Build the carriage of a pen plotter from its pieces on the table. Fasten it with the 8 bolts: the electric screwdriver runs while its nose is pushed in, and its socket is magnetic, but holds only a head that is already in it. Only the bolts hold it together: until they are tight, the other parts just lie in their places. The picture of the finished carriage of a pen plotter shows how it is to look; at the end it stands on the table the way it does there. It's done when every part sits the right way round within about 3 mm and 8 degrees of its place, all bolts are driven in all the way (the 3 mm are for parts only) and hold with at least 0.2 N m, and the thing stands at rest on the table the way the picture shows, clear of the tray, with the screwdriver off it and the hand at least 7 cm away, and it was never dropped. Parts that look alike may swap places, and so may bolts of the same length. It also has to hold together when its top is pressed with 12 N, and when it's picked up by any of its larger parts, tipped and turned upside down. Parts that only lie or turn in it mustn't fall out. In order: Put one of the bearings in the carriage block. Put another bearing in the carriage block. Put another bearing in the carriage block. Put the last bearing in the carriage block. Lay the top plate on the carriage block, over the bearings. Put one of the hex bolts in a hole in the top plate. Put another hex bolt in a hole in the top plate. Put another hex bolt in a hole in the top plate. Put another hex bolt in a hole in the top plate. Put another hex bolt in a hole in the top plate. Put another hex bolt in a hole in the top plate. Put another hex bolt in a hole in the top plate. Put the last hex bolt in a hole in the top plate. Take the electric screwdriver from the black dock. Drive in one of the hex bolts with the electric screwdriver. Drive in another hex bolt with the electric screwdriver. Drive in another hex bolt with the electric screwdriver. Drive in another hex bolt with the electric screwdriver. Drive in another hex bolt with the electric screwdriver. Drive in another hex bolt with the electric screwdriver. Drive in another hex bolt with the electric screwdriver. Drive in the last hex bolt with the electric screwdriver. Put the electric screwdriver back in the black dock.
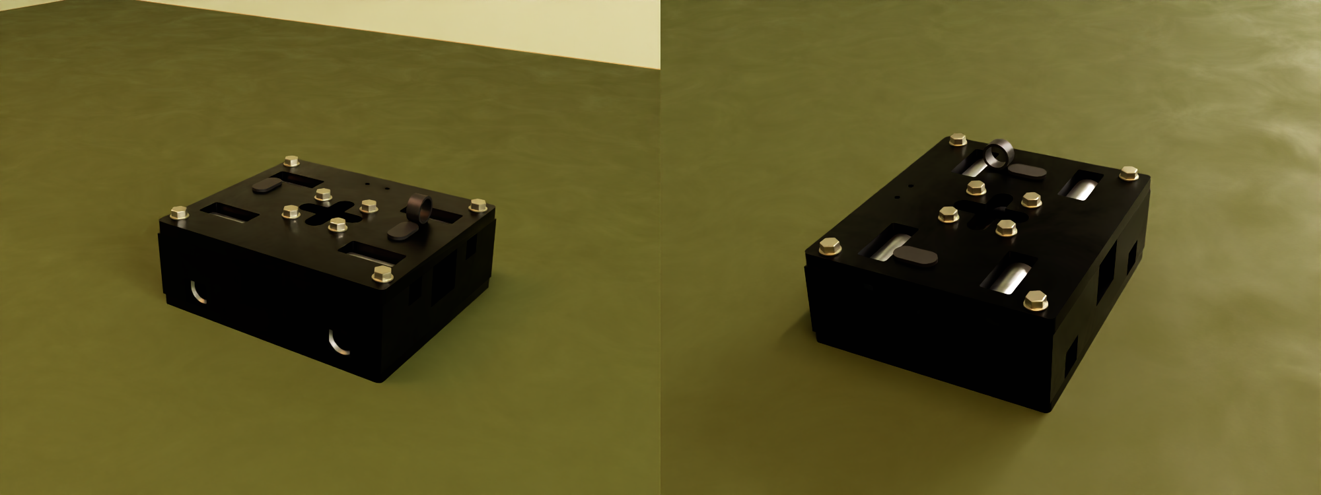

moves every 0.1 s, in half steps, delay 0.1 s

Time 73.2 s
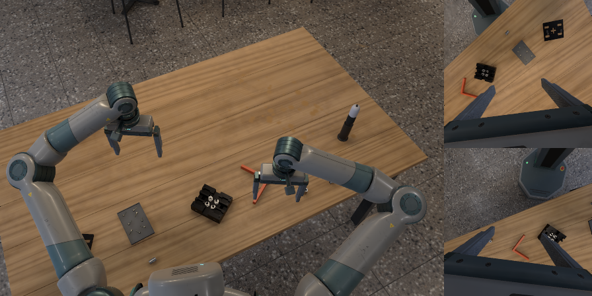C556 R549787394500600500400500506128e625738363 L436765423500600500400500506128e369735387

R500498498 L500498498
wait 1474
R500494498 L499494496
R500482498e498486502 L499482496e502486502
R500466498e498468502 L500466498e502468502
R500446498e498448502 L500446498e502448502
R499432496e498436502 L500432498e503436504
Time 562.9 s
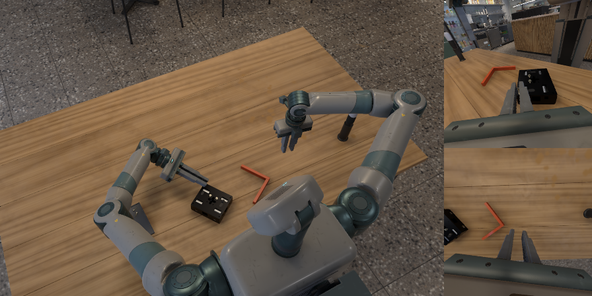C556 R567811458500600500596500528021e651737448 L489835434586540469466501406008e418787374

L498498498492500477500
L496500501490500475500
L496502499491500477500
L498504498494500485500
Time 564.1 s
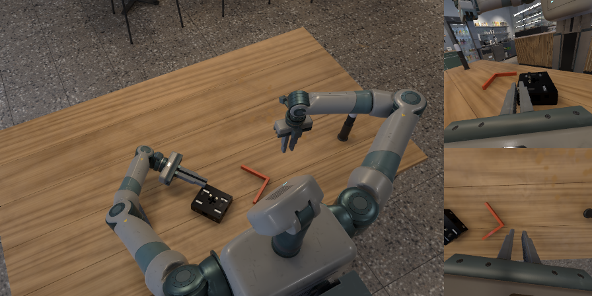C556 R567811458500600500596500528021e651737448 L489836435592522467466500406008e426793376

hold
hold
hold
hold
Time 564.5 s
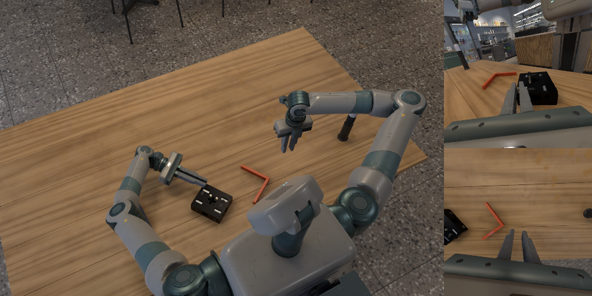C556 R567811458500600500596500528021e651737448 L489836435592522467466500406008e426793376

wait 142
L499498496502500500514
L499498496502500500507
hold
hold
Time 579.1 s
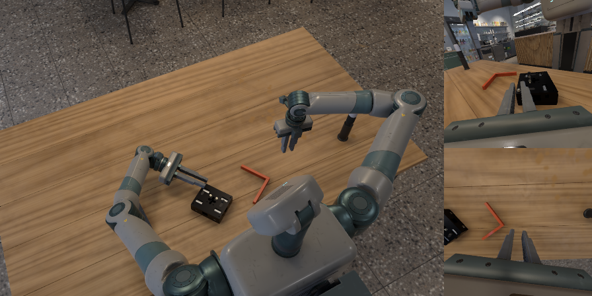C556 R567811458500600500596500528021e651737448 L489836435592522467466501406015e426793376

L500494498
L500488498
L497478494498498502500
L488466490495498509500
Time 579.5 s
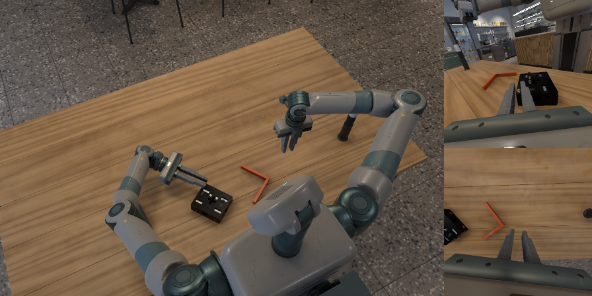C556 R567811458500600500596500528021e651737448 L489835435592522467466501406015e426792376

L475462480491494520500
L455466466483490535500
L436478453477486548500
L421488445470480557500
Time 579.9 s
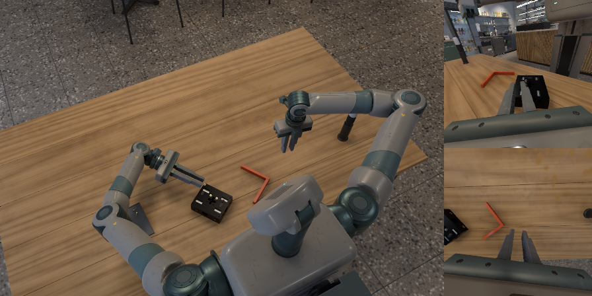C556 R567811459500600500596500528021e651737448 L484830432590532469470491405015e417788371

L414496440469474563500
L410500439469470565500e411410434
L408500437471466565500
L406502437473462565500
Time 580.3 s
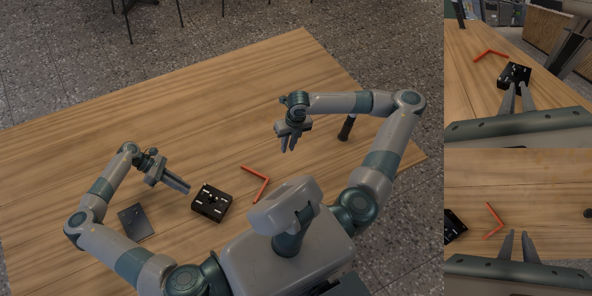C556 R567811458500600500596500528021e651737448 L471830422578556473491467406015e401776360

L403504436475460564500
L402508438479456564500
L400512440483454563500
L398518440487450561500
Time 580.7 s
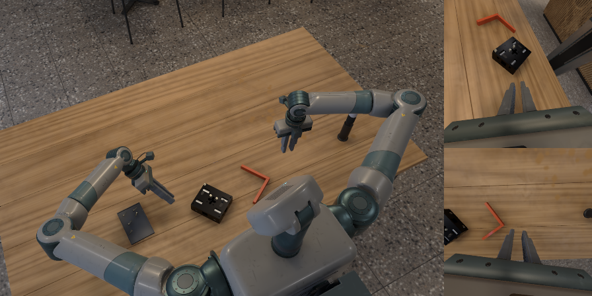C556 R567811458500600500596500528021e651737448 L455831412559578480526458413015e390762348

L398522440489448560500
L400524440493446560500e469450430
L400524440496444557500
L400522440502442556500
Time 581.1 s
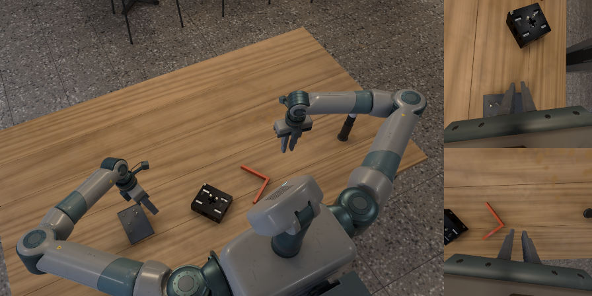C556 R567811458500600500596500528021e651737448 L439835403534593489563468429015e383753336

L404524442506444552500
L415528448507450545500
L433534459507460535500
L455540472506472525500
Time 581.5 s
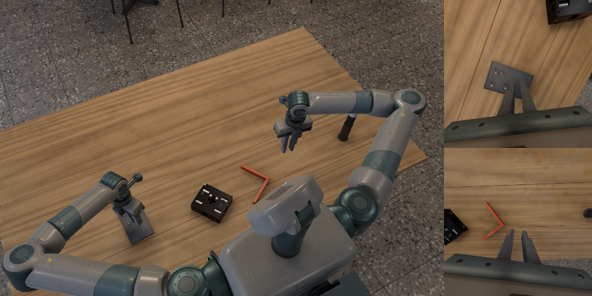C556 R567811458500600500596500528021e651736448 L424840394509600498587491451015e380749324

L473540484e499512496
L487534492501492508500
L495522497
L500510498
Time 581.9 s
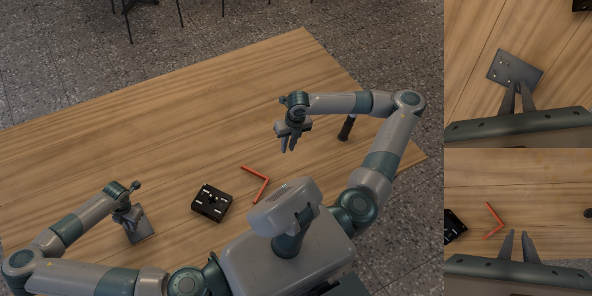C556 R567811458500600500596500528021e651737448 L419846392500600500592500460015e380750321

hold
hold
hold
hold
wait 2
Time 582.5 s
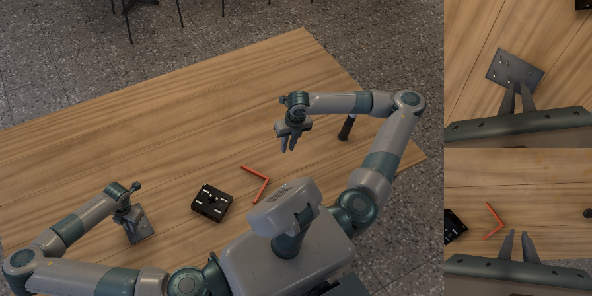C556 R567811458500600500596500528021e651738448 L419847392500600500592500460015e380751322

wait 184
L502494500
L502488502500502500500
L507476503502508498500
L513464504503520495500
L523460507505536493500
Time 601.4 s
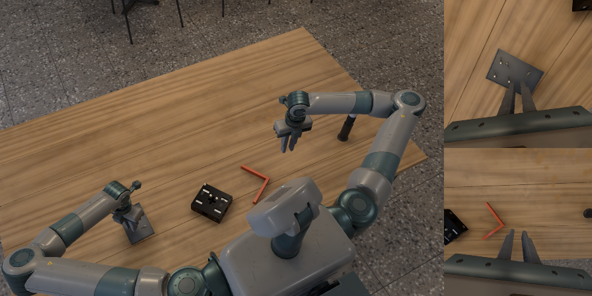C556 R567811458500600500596500528021e651738448 L419845392500600500591500458015e380750322

L536464509507554491500
L544476510510568488500
L550484511512578488500
L548498511512574488500e501500510
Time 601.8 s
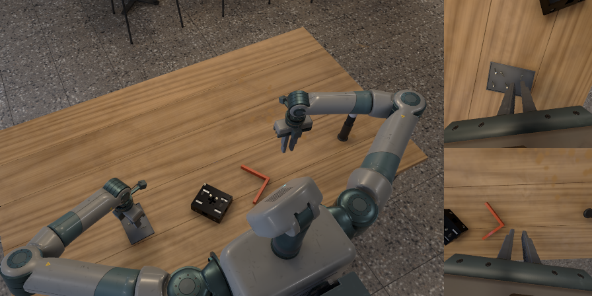C556 R567811458500600500596500528021e651738448 L426840394507600504570498429015e379749321

L544510510513566490500
L533524507509548493500
L523534503507530495500
L512534502504516497500
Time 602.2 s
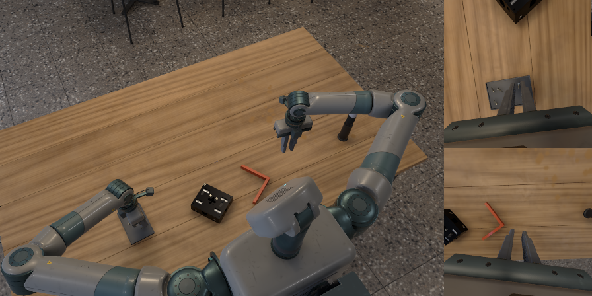C556 R567811458500600500596500528021e651738448 L431842396513599506547500412015e379749322

L506528499
L504518499
L502508498
hold
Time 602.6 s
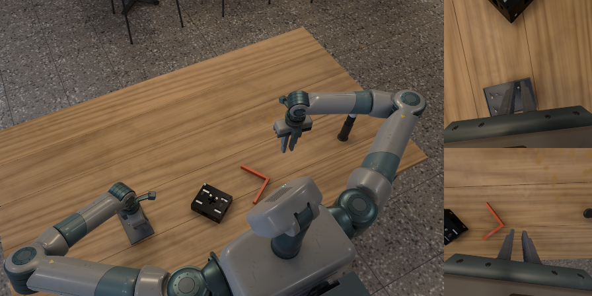C556 R567811458500600500596500528021e651738448 L432846396514599507542500409015e380752323

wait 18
L500502498
L498506498
L498512498
L500518498
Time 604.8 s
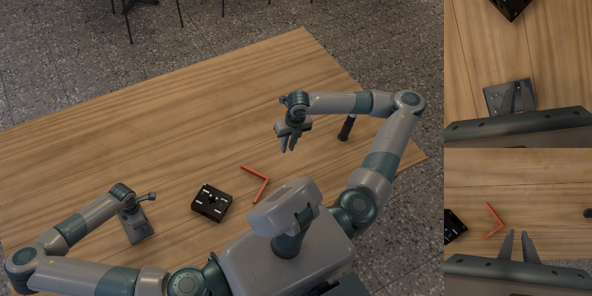C556 R567811458500600500596500528021e651738448 L432847396514599507542500409015e380752323

L500518498
L502514500
L502508500
hold
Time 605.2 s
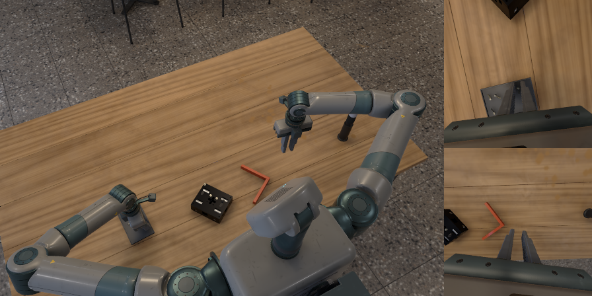C556 R567811458500600500596500528021e651738448 L432850396514599507542500409015e380754324

hold
L500500498500500500485
hold
hold
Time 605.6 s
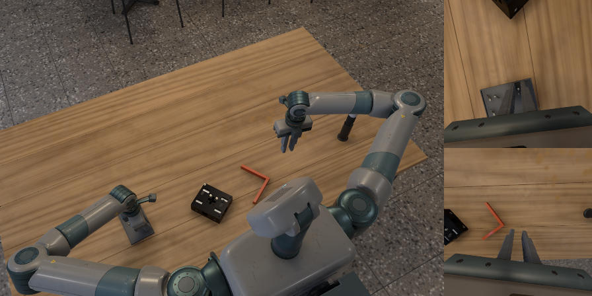C556 R567811458500600500596500528021e651738448 L432850396514599507543500409008e380754324

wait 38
L502494498
L502486498
L504470497
L506452499502502498500
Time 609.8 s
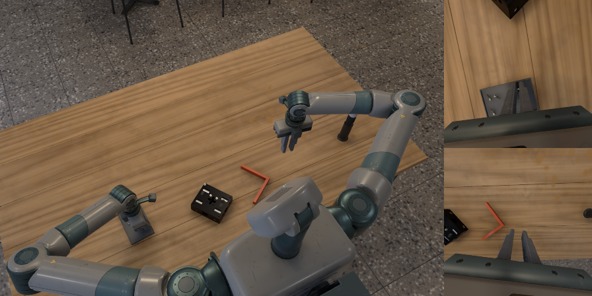C556 R567811458500600500596500528021e651738448 L432850396514599506542500409008e380754324

L525442502502504490500
L549440505505506477500e497480490
L582446506507510463500
L609450510511512450500
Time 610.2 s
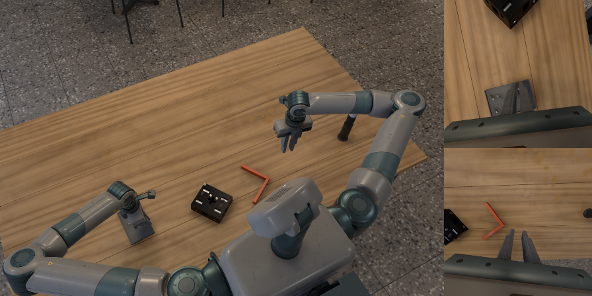C556 R567811458500600500596500528021e651738448 L435842396519598507541499409008e380751322

L629452511515514441500
L639452511519514437500
L643454511520514434500e505546493
L645458511522514434500
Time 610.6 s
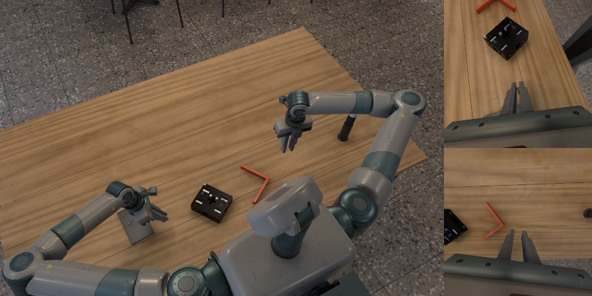C556 R567811458500600500596500528021e651737448 L454834398546588511533495406008e380753320

L647466510522512434500
L647474508522512434500
L645480509524510434500
L641484509524508434500
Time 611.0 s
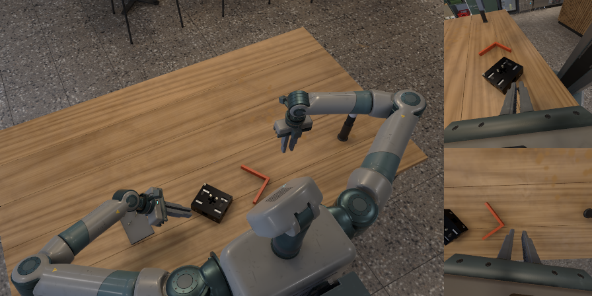C556 R567811458500600500596500528021e651738448 L478829400575564515523496403008e382764321

L625492510524506442500
L602504507519504451500e551622504
L571516503515502465500
L543526502509502478500
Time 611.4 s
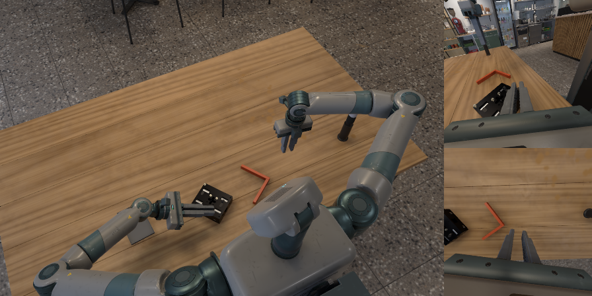C556 R567811458500600500596500528021e651738448 L498827401592534517518501402008e389784322

L520526501
L508522499501500496500
L504514497
L502508498
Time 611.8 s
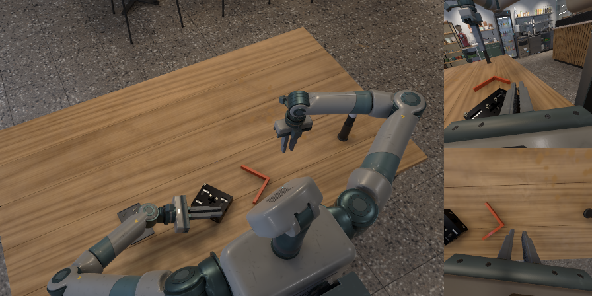C556 R567811458500600500596500528021e651738448 L503831402595525517517503402008e393793322

hold
hold
hold
hold
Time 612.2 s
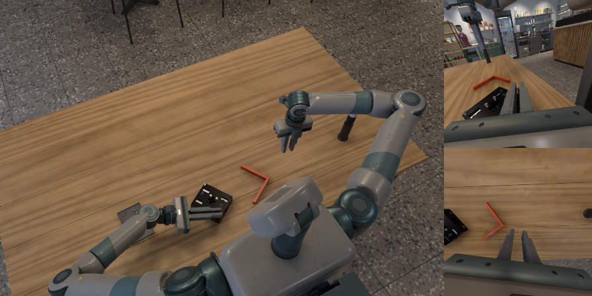C556 R567811458500600500596500528021e651738448 L504833402595525518518503402008e394794322

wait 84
L500500498
L500504498
L500508498498500502500
L500508498
L500506498
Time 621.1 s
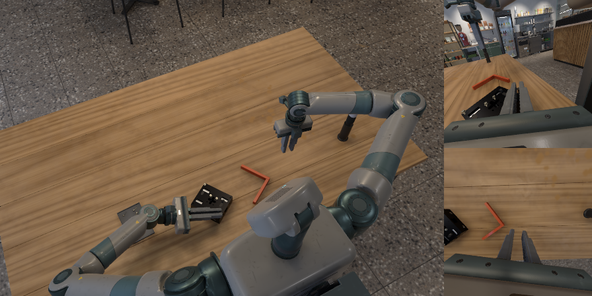C556 R567811458500600500596500528021e651738448 L504834402595525518518502402008e394794322

L500506498
L500504498502500498500
L500504498501500496500
L500502498502500490500
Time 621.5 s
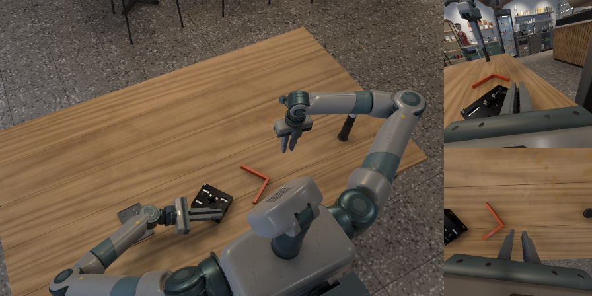C556 R567811458500600500596500528021e651738448 L504835402595525518517502402008e394794322

L500500498504500483500
L498500498505500477500
L498502498504500475500
L496502499505500477500
